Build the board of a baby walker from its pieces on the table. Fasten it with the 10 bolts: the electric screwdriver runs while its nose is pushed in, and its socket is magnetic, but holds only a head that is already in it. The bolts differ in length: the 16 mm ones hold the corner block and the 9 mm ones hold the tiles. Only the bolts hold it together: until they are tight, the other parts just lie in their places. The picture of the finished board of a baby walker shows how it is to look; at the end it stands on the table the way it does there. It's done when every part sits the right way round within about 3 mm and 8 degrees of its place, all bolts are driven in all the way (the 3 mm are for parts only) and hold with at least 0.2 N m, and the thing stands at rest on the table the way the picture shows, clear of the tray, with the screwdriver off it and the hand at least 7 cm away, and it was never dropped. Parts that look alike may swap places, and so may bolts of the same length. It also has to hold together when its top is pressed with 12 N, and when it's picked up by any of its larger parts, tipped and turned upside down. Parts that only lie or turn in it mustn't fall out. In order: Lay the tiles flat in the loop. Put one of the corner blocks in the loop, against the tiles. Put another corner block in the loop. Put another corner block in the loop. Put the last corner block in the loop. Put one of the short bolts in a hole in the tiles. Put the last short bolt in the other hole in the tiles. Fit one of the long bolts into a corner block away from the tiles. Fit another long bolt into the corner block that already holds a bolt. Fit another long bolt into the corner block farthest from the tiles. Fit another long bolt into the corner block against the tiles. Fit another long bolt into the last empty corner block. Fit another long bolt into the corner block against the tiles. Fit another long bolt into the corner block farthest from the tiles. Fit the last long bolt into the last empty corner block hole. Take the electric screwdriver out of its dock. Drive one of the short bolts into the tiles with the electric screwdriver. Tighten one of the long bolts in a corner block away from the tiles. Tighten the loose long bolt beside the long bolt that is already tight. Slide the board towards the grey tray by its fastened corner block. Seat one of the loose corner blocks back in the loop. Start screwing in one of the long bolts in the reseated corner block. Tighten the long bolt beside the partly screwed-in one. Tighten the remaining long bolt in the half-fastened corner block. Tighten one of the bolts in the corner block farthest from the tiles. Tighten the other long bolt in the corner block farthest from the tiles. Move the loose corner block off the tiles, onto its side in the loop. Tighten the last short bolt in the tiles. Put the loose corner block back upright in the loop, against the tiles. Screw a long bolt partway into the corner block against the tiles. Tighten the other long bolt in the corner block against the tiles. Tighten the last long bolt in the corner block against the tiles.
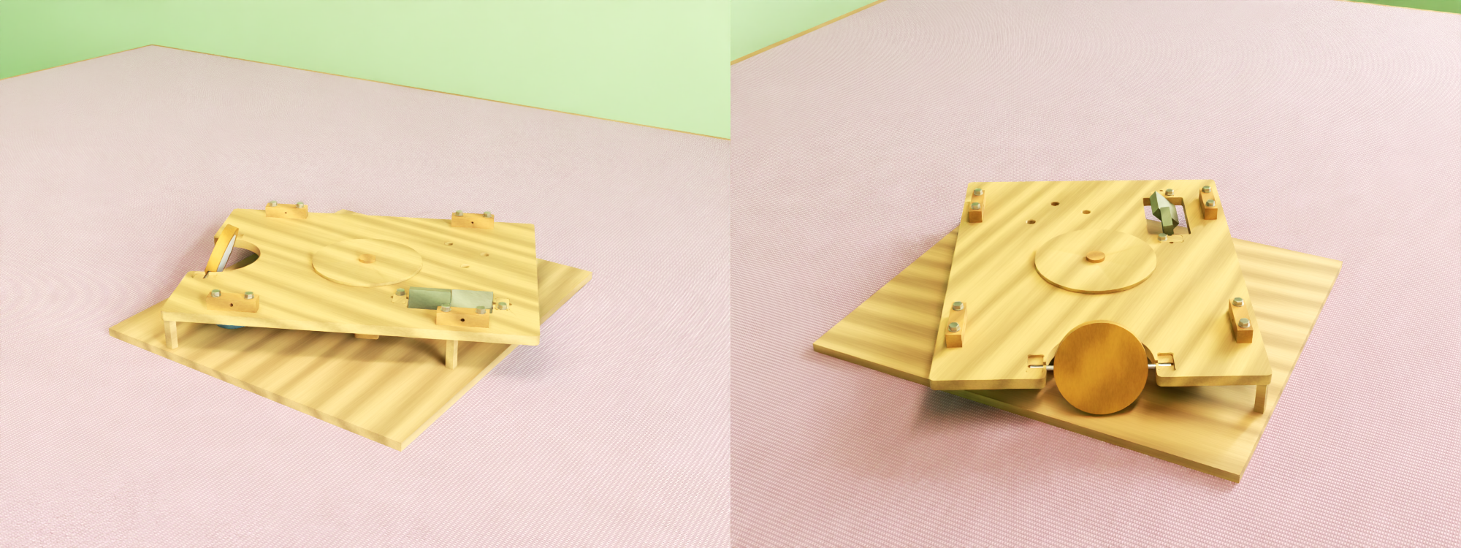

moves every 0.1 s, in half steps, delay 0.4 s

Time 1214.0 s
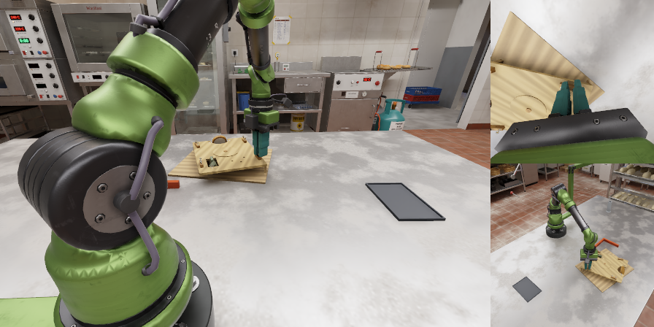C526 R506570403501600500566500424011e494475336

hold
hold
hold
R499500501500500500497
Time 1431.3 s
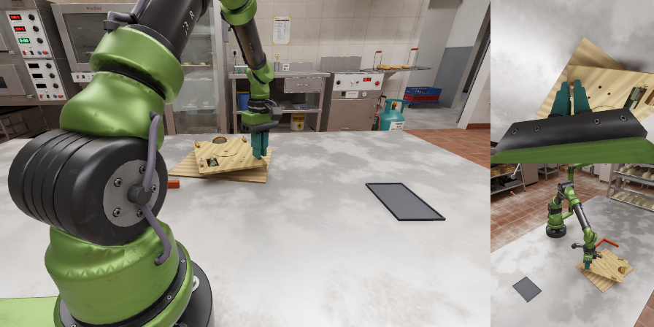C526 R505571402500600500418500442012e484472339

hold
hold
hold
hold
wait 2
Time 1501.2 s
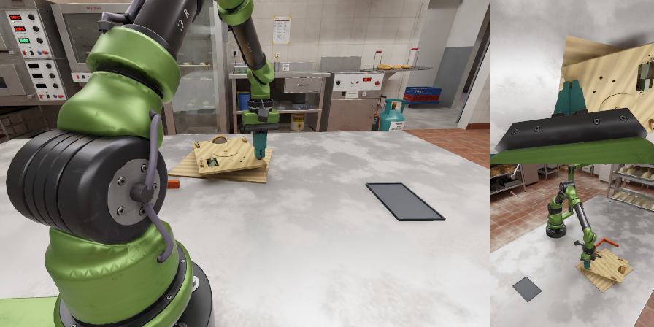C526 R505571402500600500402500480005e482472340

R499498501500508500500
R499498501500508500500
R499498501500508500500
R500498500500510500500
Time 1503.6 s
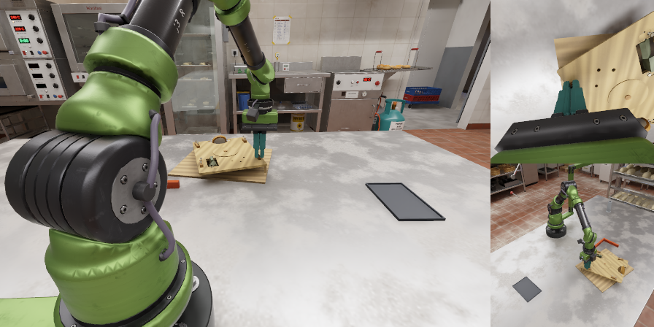C526 R505571402500600500400500508005e480472341

hold
hold
hold
hold
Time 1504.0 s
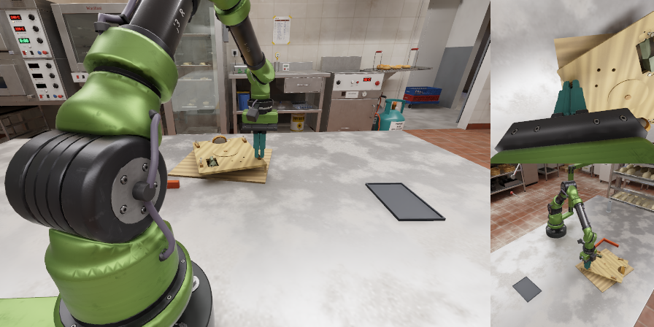C526 R505571402500600500400500509005e480472341

hold
hold
hold
hold
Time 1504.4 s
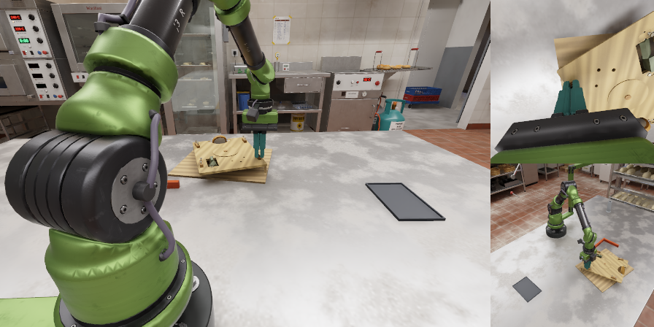C526 R505571402500600500400500509005e480472341

R500498500500502500515
R500498500500502500506
hold
hold
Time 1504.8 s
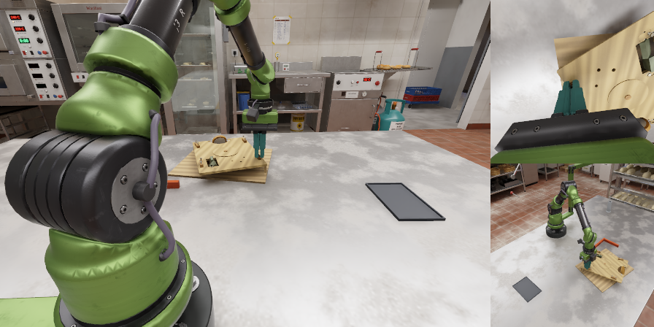C526 R505571402500600500400500509005e480472341

hold
hold
hold
hold
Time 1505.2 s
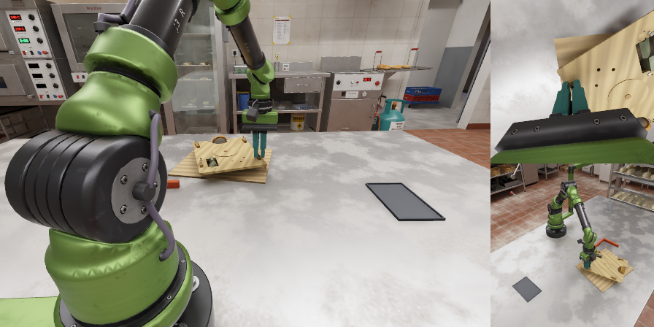C526 R505570402500600501400500509011e480472341

hold
hold
hold
hold
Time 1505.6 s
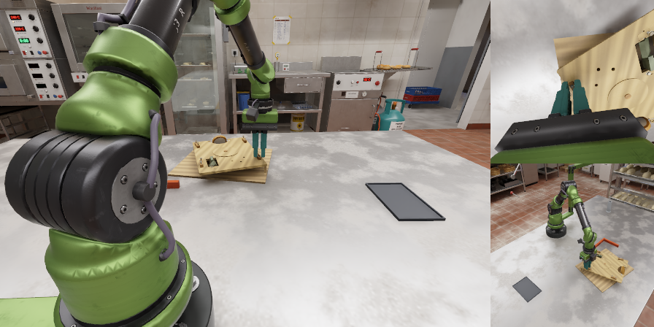C526 R505570402500600500400500509011e480472341

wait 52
R501502499
R501502499500492500500
R500500500500482500500
R500500500500470500500
R500500500500462500500
R499500501500464500500
R500500500500472500500
R500500500500484500500
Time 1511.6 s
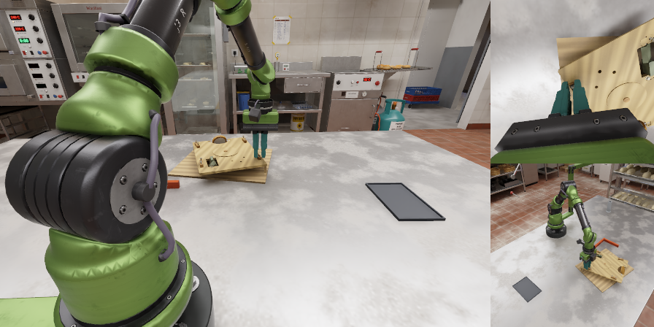C526 R505571402500600500400500501011e480472341

R500500500
hold
hold
hold
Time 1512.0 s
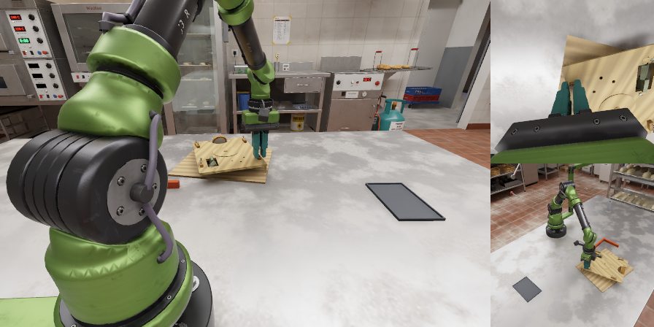C526 R505571402499600500403500477011e482472340

hold
hold
hold
hold
R500502500
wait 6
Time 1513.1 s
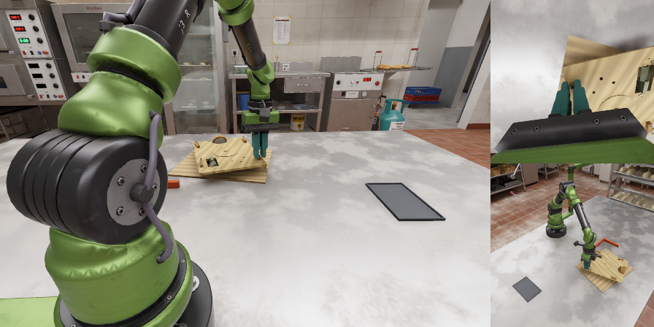C526 R505571402499600500403500476011e482472340

R501500501
hold
hold
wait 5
R500498500
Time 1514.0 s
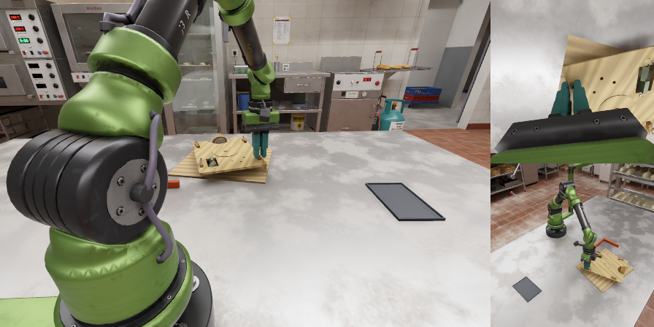C526 R505571402499600500403500476011e482472340

hold
hold
hold
hold
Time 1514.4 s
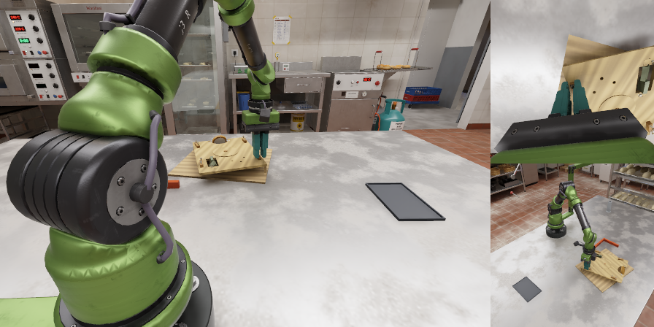C526 R505571402499600500403500476011e482472340

hold
R500500500500500500489
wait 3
R501500499
hold
hold
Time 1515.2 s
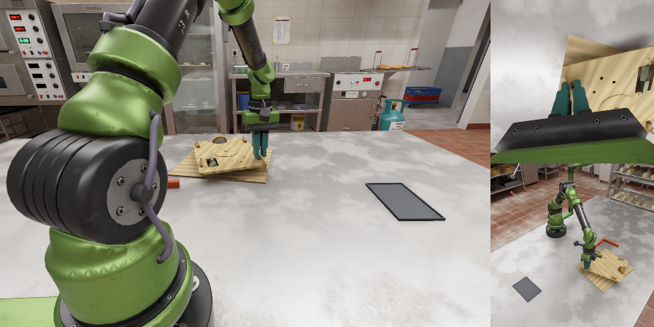C526 R505571402499600500403500476011e482472340

hold
hold
hold
hold
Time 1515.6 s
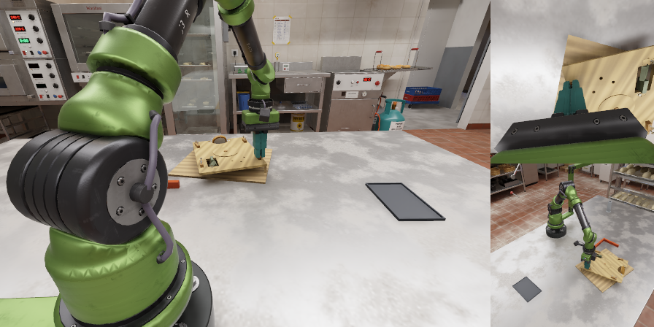C526 R505571402499600500403499476005e482472340

hold
hold
R501502499
R501504499
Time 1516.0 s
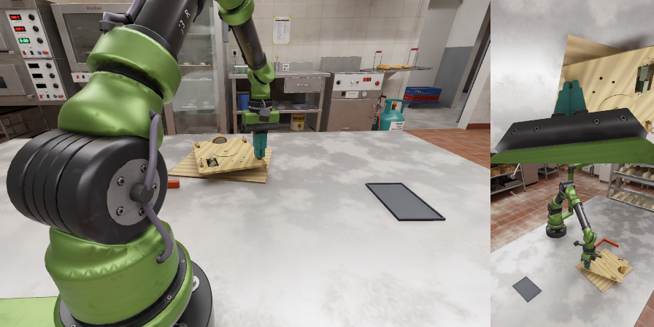C526 R505571402499600500403500476005e482472340

R501506499
R501508499
hold
hold
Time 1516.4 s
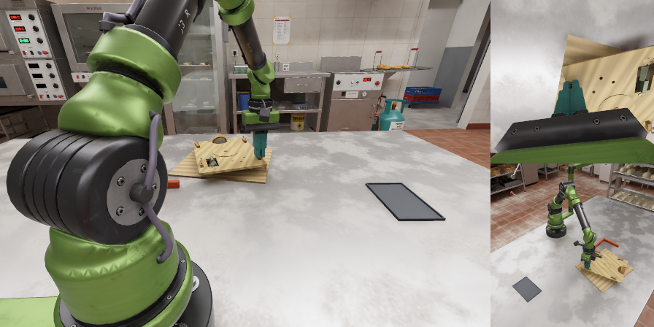C526 R505571402499600500403499477005e482472340

hold
hold
hold
R500508500499504499500
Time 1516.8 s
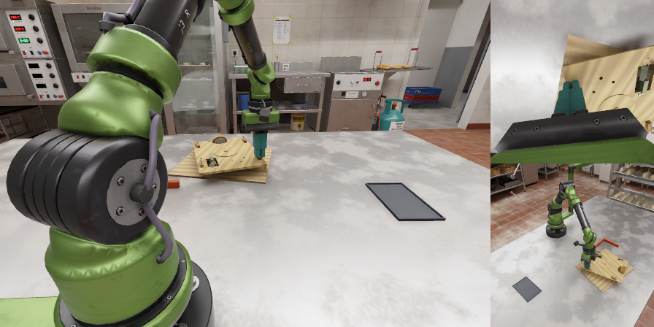C526 R505571402499600501403499477005e482472340

R500510500499520499500
R500510500500532500500
R501510499500536500500
R501510499500538500500
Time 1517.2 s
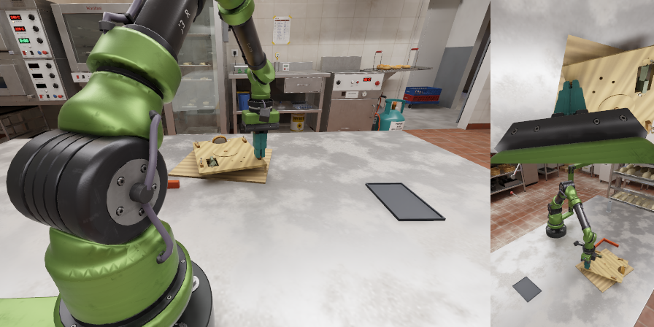C526 R505571402499600501403499477005e482472340

R500510500500540500500
R500500500500492500500
hold
hold
